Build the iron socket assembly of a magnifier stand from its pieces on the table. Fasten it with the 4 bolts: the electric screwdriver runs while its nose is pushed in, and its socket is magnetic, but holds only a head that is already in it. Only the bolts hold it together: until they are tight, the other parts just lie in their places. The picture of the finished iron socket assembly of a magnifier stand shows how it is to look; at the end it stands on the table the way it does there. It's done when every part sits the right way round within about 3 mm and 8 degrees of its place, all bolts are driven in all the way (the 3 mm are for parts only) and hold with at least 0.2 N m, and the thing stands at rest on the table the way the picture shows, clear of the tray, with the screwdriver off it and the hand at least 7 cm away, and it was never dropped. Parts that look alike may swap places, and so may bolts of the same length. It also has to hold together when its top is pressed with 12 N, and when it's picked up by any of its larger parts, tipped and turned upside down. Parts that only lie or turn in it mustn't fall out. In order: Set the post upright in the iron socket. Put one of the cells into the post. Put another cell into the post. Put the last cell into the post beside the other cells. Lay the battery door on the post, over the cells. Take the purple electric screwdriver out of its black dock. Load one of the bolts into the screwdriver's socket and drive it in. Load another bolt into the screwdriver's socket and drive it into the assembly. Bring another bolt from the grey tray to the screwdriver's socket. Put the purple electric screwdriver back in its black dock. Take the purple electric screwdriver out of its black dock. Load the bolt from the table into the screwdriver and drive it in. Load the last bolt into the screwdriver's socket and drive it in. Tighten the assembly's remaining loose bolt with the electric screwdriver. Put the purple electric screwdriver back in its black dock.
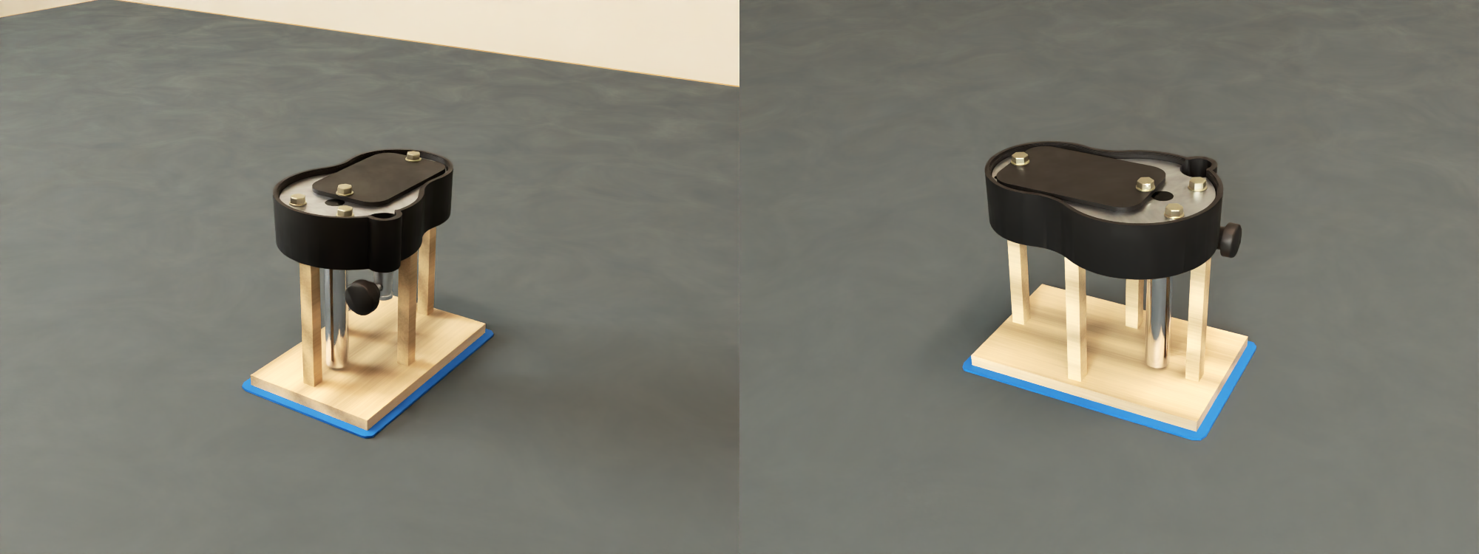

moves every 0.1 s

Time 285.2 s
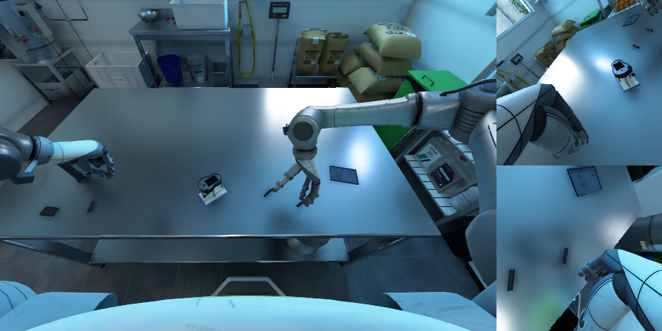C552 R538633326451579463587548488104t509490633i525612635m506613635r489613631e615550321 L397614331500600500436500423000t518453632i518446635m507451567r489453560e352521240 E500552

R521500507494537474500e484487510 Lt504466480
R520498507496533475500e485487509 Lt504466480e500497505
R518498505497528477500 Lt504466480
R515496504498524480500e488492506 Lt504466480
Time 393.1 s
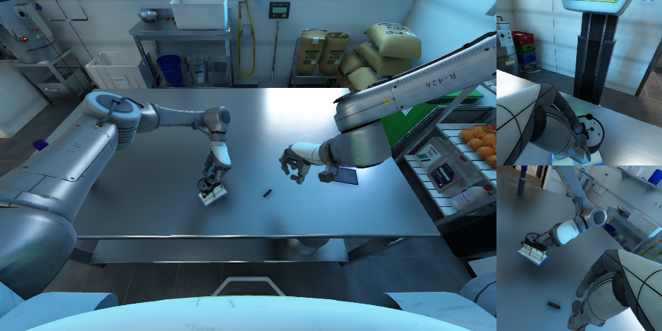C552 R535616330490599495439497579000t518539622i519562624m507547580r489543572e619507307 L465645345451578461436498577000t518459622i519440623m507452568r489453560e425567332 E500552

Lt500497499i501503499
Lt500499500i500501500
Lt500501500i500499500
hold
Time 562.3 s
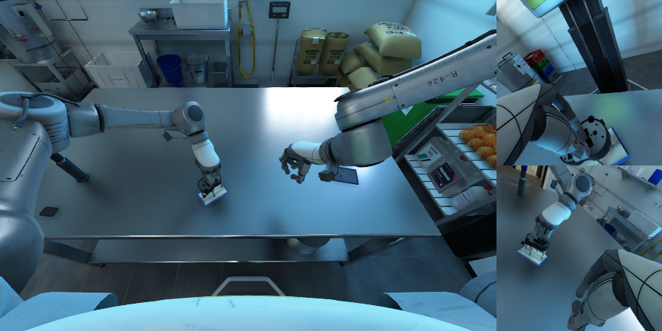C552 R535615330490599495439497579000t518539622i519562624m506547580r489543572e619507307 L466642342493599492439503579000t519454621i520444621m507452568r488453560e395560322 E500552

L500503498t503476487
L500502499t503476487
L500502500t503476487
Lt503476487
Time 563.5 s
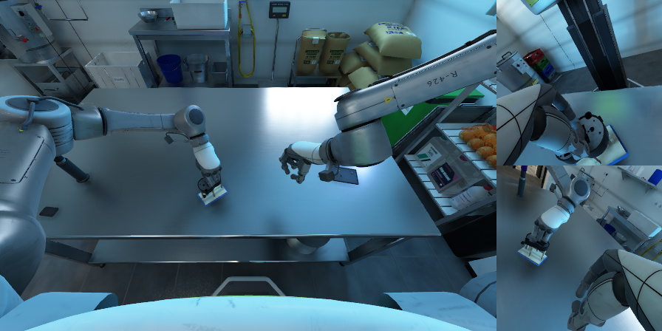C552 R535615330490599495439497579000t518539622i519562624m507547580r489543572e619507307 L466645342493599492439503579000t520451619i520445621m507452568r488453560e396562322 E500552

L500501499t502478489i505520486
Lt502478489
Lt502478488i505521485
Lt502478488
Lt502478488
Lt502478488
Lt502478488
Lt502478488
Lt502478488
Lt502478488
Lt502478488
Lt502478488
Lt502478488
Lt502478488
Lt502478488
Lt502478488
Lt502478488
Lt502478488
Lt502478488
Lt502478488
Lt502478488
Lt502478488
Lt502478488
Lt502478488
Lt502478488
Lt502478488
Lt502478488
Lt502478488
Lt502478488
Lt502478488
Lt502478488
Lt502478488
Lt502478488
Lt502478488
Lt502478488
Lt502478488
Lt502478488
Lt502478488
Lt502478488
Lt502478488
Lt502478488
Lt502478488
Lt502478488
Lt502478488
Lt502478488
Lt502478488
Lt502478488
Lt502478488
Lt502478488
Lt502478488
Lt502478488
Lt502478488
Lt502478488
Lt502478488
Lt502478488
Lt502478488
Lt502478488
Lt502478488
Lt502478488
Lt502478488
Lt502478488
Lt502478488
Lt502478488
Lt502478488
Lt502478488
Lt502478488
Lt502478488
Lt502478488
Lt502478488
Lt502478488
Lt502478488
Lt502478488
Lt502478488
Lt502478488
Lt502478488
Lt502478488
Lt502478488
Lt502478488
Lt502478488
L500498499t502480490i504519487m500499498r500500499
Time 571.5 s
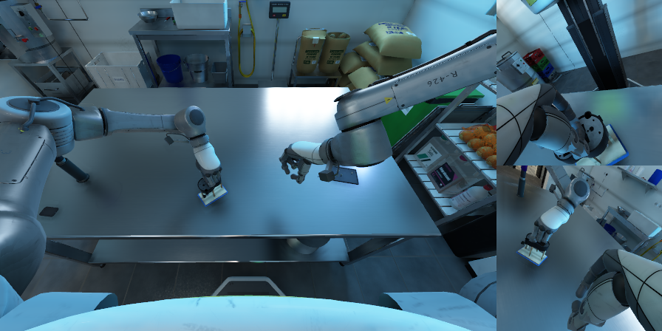C552 R535615330490599495439497579000t518539622i519562624m506547580r489543572e619507307 L466645342493599492439502579000t520451620i520445621m507452568r488453560e396562322 E500552

L500494499t502481490m500499499
L499490499t502480489i504520486
L494486498500498500500t501487494i503513492m500501504r501501503
L486484497500494500500t499499500i500503499m500503508r501503508
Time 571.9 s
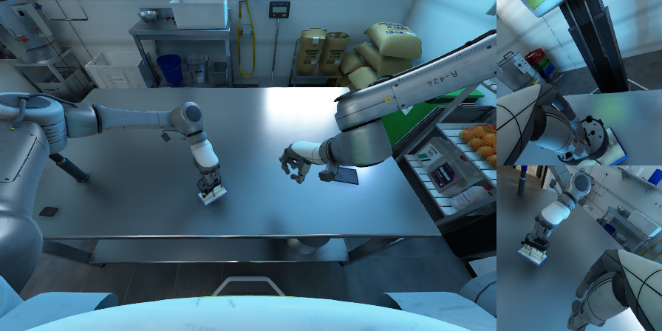C552 R535615330490599495439497579000t518539622i519562624m506547580r489543572e619507307 L464640342493599492437502578000t520451620i520445622m507452569r489454561e394560321 E500552

L474485495501489499500t498510502i499492502m500502512r501503510
L464487494501485499500t499507502i499495502r500502508
L455490494501481499500t498508501i499493501r500501505
L451494495501479500500t499503501i499498501m500499502e460487463
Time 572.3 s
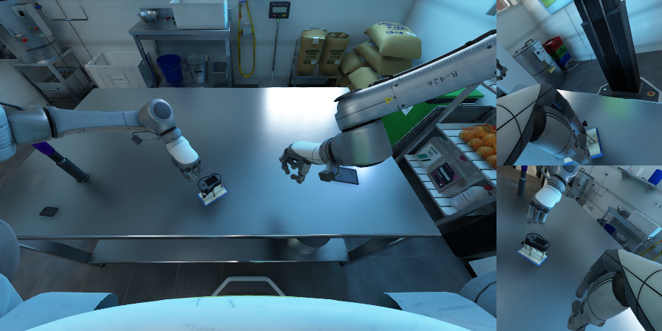C552 R535615330490599495439497579000t518539622i519562624m506547580r489543572e619507307 L451636341496600492423502563000t518459622i519438624m507453579r489457570e379555310 E500552

L449499494501479500500t499505500i499496500r500500501
L449502493501479499500t500502500i500499500
L450503493502479499500t499505500i499496500
L450502493501479500500t500502500i500499500
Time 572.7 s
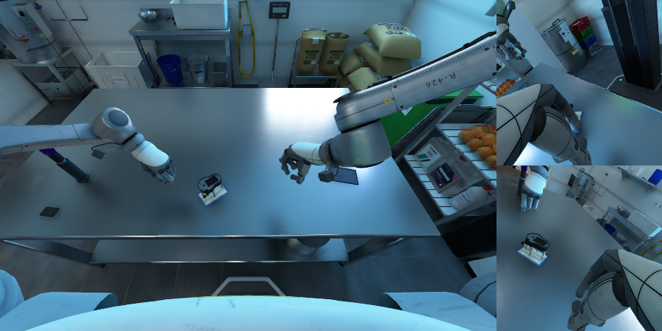C552 R535616330490599495439497579000t518539622i519562624m506547580r489543572e619507307 L427637338499600494405501532004t517464622i518434624m507453580r489457571e363551292 E500552

L450503493501478500500t499504500i499496500
L449504493501478499500t500501500i500499500
L450505492501479499500t499504500i499496500
L451504492501479499500t500502500i500498500
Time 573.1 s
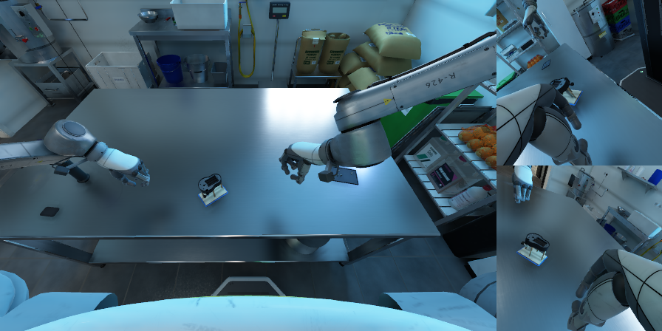C552 R535616330490599495439497579000t518539622i519562624m506547580r489543572e619507308 L404639335503600495400503499009t517467622i518431624m507453580r489457571e355547274 E500552

L451504493501479499500t499504500i499496500
L451505493500479500500t500501500i500499500
L452505494500479500500t500503500i500497500
L453504494500478499500i500499500
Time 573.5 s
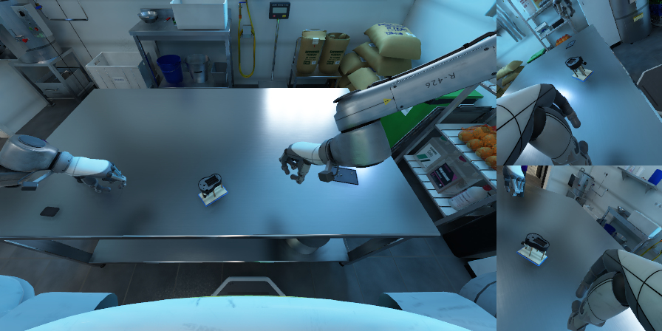C552 R535616331490599495439497579000t518539622i519562624m506547580r489543572e619507308 L383641333506600496405504468013t516470622i518428624m507453580r489457571e351544262 E500552

L451504493500478499500t499504500i499496499
L450504492500479499500t500501500i500499499
L449503493500479500500t499503500i499497500
L449503493500479500500i500498500e499497491
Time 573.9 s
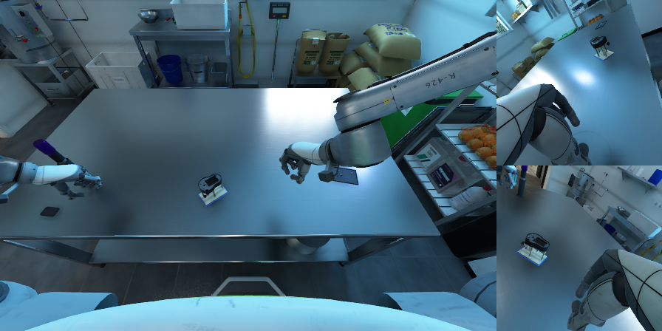C552 R535616331490599495439497579000t518539622i519562624m506547580r489543572e620507308 L361643331509600497421505439017t516473622i517426624m507453580r489457571e350543254 E500552

L450504493500478499500t499504500i499496500
L452505494499478499500t500502500i500499500
L452506493499479499500t500503500i500497500
L452507494499479499500
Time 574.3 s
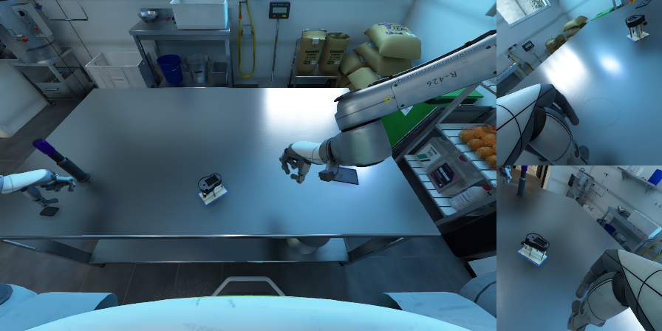C552 R535615331490599495439497579000t518539622i519562624m506547580r489543572e619507308 L338645328512599499445506417022t515476622i517422624m507453580r489457571e349543251 E500552

L452507494498479499500t500503500i500497500
L452507493498479499500
L452507493498478499500
L455507493498479499500
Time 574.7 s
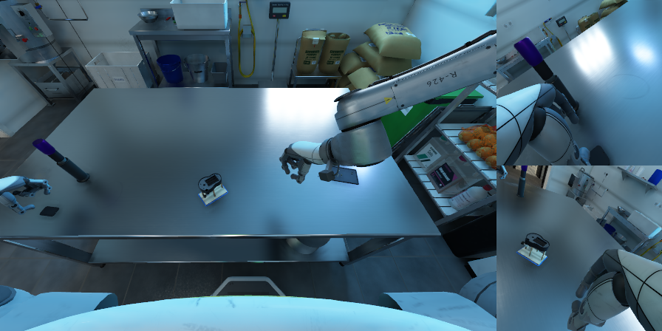C552 R535615331490599495439497579000t518539622i519562624m506547580r489543572e620507308 L317648326515599500474504403025t515478622i517420624m507453580r489457571e349549251 E500552

L464505495499484500500
L475503496499489500500
L488501498500494500500
L498500500500498501500
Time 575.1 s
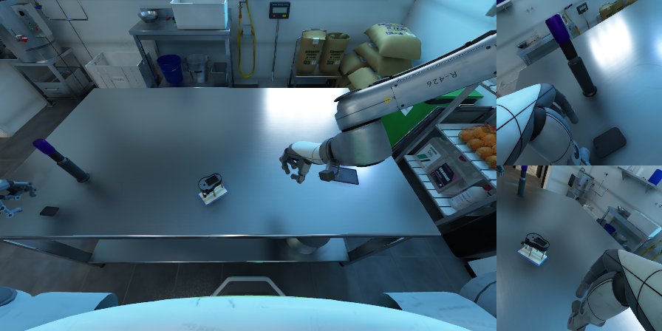C552 R535615331490599495439497579000t518539622i519562624m506547580r489543572e620507308 L307650324516599501488503401026t515478622i517420624m507453580r489457571e349555252 E500552

hold
hold
hold
hold
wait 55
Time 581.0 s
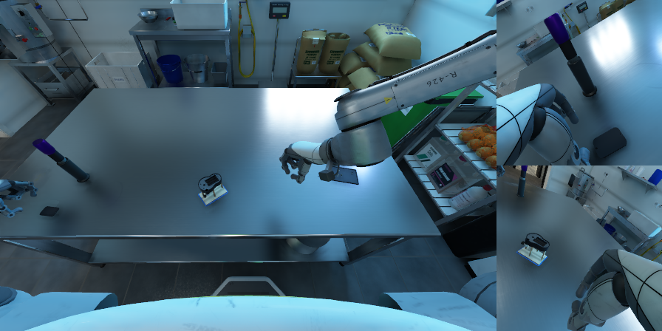C552 R535615331490599495439497579000t518539622i519562624m506547580r489543572e620507308 L307650325515599501488503401026t515478622i517420624m507453580r489457571e349555252 E500552

L504501498
L507505497
L511509497
L514513496500499500500
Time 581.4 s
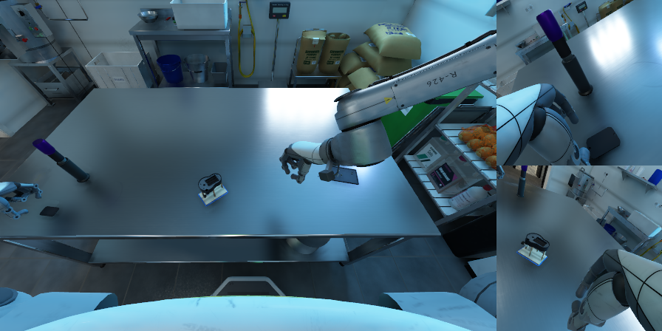C552 R535615331490599495439497579000t518539622i519562624m506547580r489543572e620507308 L311654324515599501488503401026t515478622i517420624m507453580r489457571e349555251 E500552

L516515496
L515515496
L513513496
L510512497
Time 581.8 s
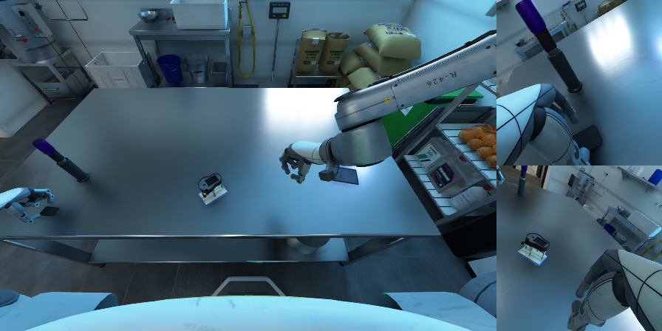C552 R535615331490599495439497579000t518539622i519562624m506547580r489543572e620507308 L316660323515599501489503401026t515478622i517420624m507453580r489457571e349556250 E500552

L506510498500499500500e501505503
L504508499
L502505500
L501503500
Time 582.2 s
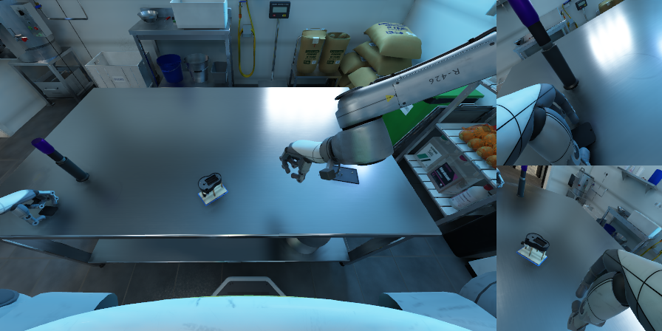C552 R535614331490599495439497579000t518539622i519562624m506547580r489543572e619506307 L317663323516599501490503401026t515478622i517420624m507453580r489457571e349557250 E500552

L501501499
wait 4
Lt501497500i500502500
Lt500499500i500501500
Lt500496499i500504499m500500498r500500499
Lt500495499i500505498m500500496r500500497
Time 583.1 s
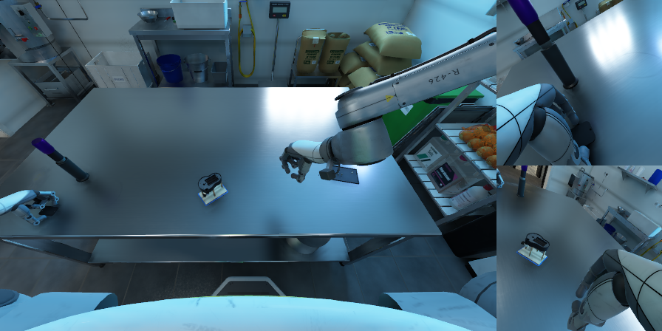C552 R535614331490599495439497579000t518539622i519562624m506547580r489543572e619506307 L317664323516599501490503401022t515476622i517423623m507453579r489457571e349557251 E500552

Li500505499r500500497
Lt500496500i500504500m500500497r500500497
Lm500500497r500500497
Lt500497500m500500497r500500497
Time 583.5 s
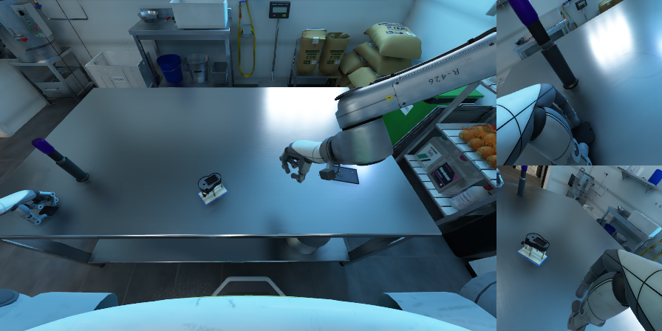C552 R535614331490599495439497579000t518539622i519562624m506547580r489543572e619506307 L317663323516599501490503401017t516473622i517426623m507452575r489457567e349557251 E500552

Lt500496499i500504499m500500497r500500497
Lm500500497r500499497
Lt500496500i501504499m500500497
Lt500496500m500499497r500499498
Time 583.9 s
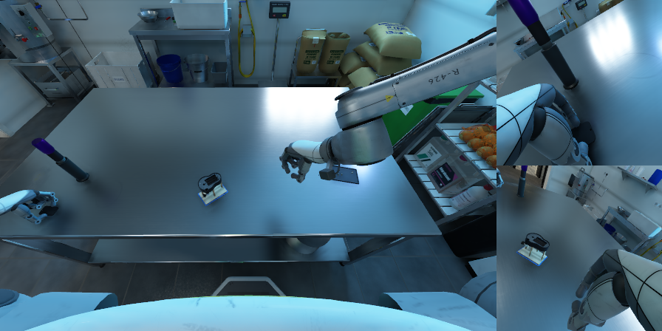C552 R535614331490599495439497579000t518539622i519562624m506547580r489543572e619506307 L317663323516599501490503401015t516471621i518427623m507452571r489456563e349557251 E500552

Lt500496500r500499499
Lt500497500r500499499
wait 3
Lt500496499i500504499
hold
hold
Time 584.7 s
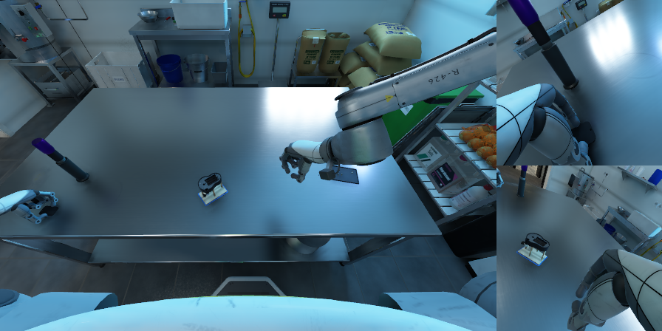C552 R535614331490599495439497579000t518539622i519562624m506547580r489543572e619506307 L317663323516599501490503401015t516471621i518427623m507451569r489455562e349557251 E500552

Lt500496500
Lt500496500
hold
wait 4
L501497499
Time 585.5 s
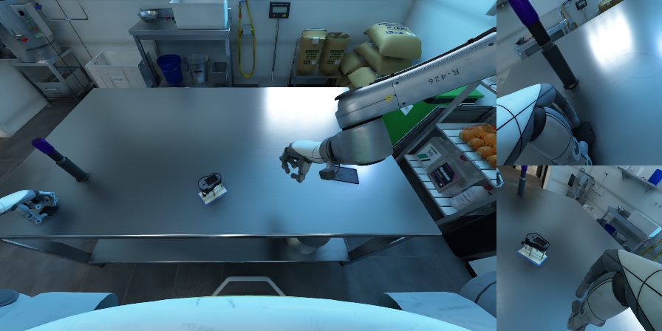C552 R535614331490599495439497579000t518539622i519562624m506547580r489543572e619506307 L317663323516599501490503401014t516470622i518427623m507451569r489455562e349557251 E500552

L502493500
L506488502501502501500t500496499i501505499
L512486505501505501500t500496499
L522486511501510501500
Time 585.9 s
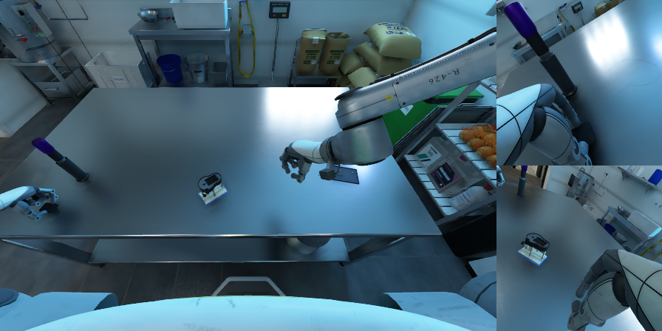C552 R535614331490599495439497579000t518539622i519562624m506547580r489543572e619506307 L321659325514599501484503401014t516470622i518428623m507451569r489455562e349553250 E500552

L531489516501513501500t500495499
L536491520501516502500t500495499
L538492522501517502500t500495499
L539491522501518501500i500505499
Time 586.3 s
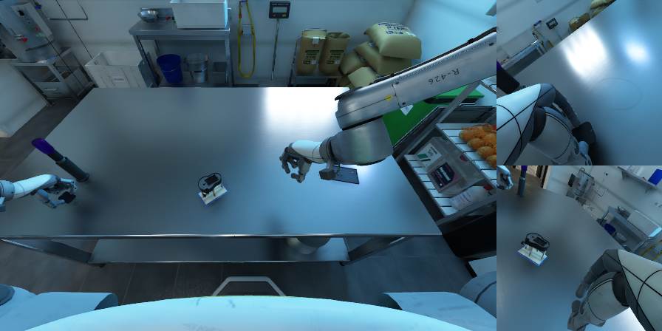C552 R535614331490599495439498579000t518539622i519562624m506547580r489543572e619506307 L336655334511599499461504408014t516470622i518428623m507451569r489455562e349551253 E500552

L539490520501518501500
L540489519500518501500
L540489519500518501500i501506498
L540490518501518501500t500495498
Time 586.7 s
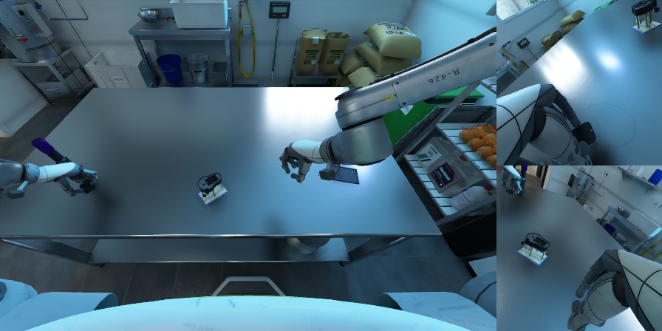C552 R535614331490599495439497579000t518539622i519562624m506547580r489543572e619506307 L353651342508600497438503422014t516470622i518428624m507451569r489455562e350550260 E500552

L541491517500518501500
L542490516500518501500e507499524
L541490515500518501500t500494499
L541491514500518501500t500494499
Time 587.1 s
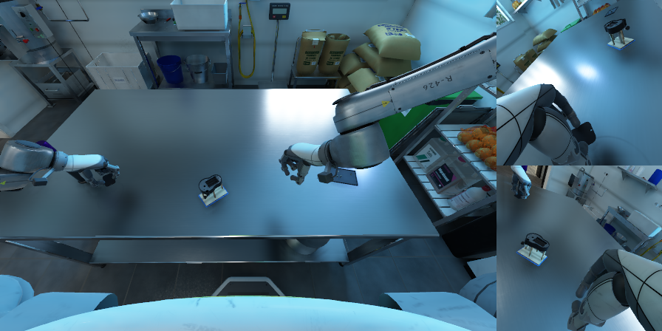C552 R535617331490599495439498579000t518539622i519562624m506547580r489543572e619508308 L370651349505600496419502442014t516470622i518428624m507451569r489455562e353552268 E500552

L541492513499518501500t500494499
L540490511499518501500
L540491508499518501500
L541491507499517500500
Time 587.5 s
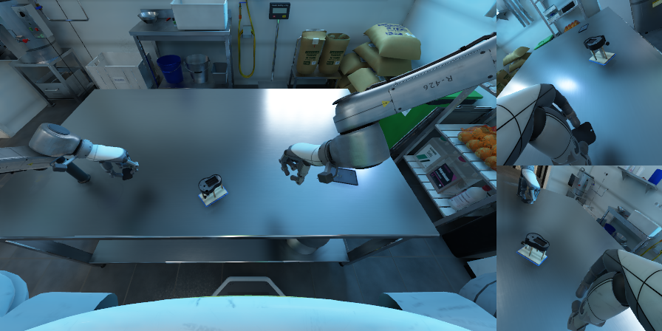C552 R535617330490599495439498579000t518539622i519562624m506547580r489543572e619508308 L387647354502600494406499466014t516470622i518428624m507451569r489455562e356552278 E500552

L541491506499517500500
L541491504499518501500
L540490502499518501500
L539490500498518500500
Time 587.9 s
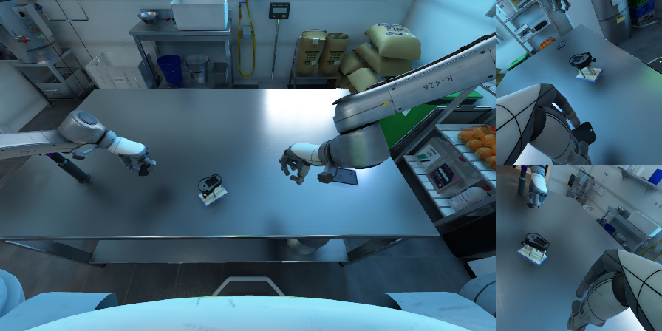C552 R535617330490599495439498579000t518539622i519562624m506547580r489543572e619508308 L404644355499600492400498492014t516470622i518428624m507451569r489455562e361551287 E500552

L539490499498518500500
L540491498498518501500e518497527
L540491497498518501500
L540490496498517500500
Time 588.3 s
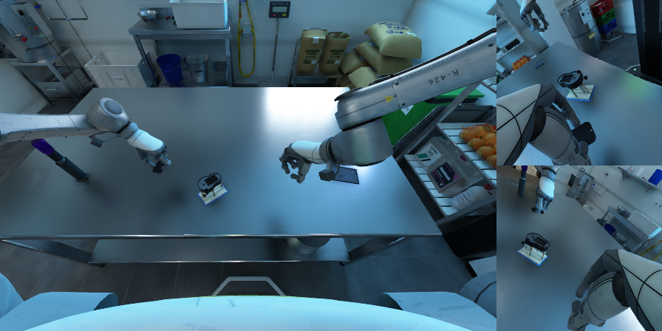C552 R535614330490599496439497579000t518539622i519562624m506547580r489543572e619506307 L421638355495599491402497519014t516470622i518428624m507451569r489455562e368548298 E500552

L541489495497517500500
L541492493497518500500
L540492492497518500500
L539492491497518500500
